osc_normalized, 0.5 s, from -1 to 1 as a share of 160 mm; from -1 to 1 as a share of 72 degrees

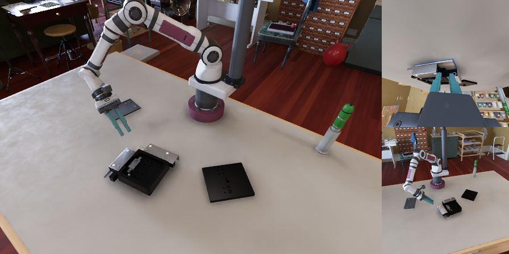R 367 -124 76, 11 71 -69, -98 21 6, 18. Camera 693 424 652, -59 -43 -68, -60 80 1

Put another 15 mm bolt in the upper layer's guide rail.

[-0.481, -0.568, -0.030, -0.325, 0.055, -0.017, 0.55]
